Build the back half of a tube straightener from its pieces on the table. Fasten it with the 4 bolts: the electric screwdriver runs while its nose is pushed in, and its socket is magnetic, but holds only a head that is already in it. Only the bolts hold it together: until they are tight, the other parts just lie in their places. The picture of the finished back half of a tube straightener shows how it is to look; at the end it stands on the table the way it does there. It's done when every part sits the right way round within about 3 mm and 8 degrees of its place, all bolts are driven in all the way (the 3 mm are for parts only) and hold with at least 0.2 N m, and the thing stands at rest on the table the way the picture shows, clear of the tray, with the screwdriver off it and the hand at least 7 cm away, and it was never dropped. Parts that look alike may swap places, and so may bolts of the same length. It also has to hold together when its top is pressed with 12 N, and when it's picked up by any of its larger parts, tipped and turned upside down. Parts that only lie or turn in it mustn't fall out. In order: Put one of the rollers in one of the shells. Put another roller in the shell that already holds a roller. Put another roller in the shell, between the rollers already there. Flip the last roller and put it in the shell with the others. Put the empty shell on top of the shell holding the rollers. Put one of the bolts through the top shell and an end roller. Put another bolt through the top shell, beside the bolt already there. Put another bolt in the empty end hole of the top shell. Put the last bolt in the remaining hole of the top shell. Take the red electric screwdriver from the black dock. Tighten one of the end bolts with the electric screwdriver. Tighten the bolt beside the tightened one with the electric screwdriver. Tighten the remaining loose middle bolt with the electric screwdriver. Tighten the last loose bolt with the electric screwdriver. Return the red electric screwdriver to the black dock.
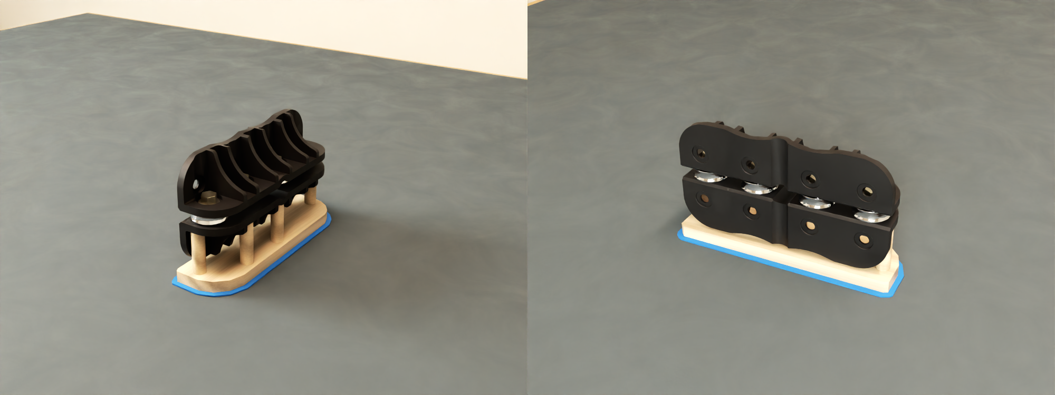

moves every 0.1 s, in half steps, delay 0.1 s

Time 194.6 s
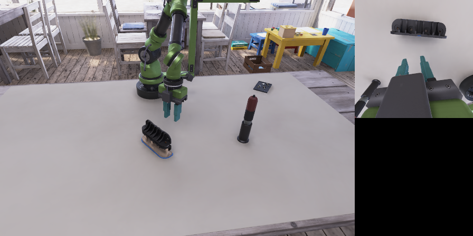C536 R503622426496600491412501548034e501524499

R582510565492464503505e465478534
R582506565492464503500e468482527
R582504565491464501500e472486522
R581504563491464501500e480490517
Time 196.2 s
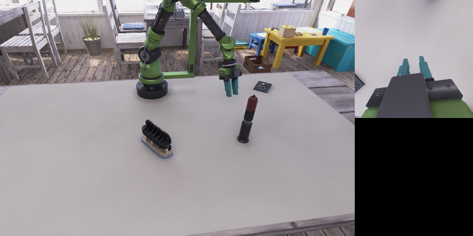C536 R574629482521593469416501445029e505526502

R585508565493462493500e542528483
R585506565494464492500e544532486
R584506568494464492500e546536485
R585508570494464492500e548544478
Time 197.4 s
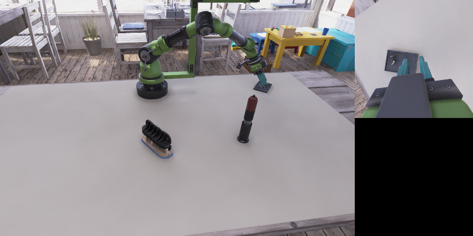C536 R626635523554583488478501402029e535557494

R520520518499490496500
R509516506
R503506500500498500500
hold
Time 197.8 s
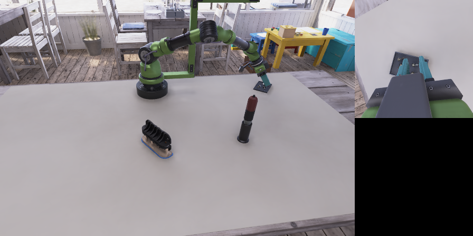C536 R630638527557582491485500401029e537561494

hold
hold
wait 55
R501508502
R501518502500502500500
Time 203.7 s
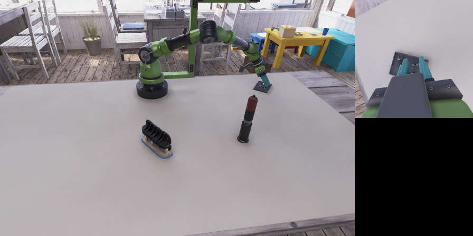C536 R630638526557582492485500401029e537561494

R500520503e507518495
R498516501
R499514498e503516491
R500512500
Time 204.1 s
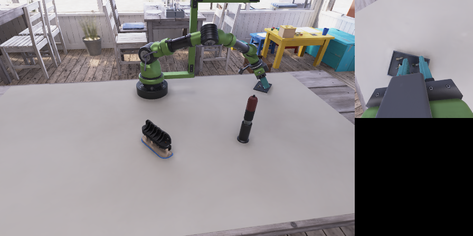C536 R630642527557582491484500401029e538564493

R502508499
R500508500
R500506500
hold
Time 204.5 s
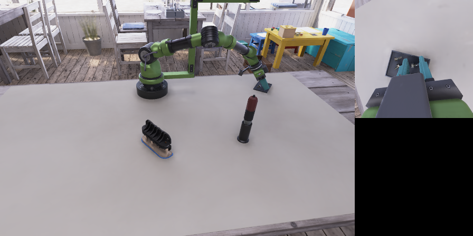C536 R630644527556582491484500401029e538566493

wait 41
R500500500500500500471
hold
hold
hold
hold
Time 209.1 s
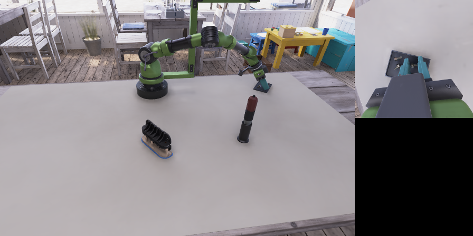C536 R630644527557582491484500401022e538566493

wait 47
R500492500e498502494
R499480498
R498470497
R494466495501500502500
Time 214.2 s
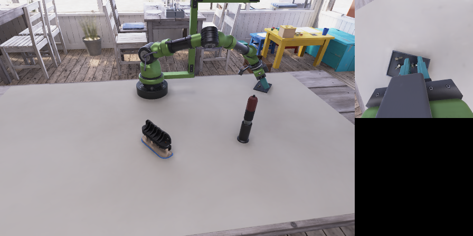C536 R630642527557582491484500401022e538565492

R479476483502498510500
R460490467504496519500
R441504451505492528500
R429510440507490534500
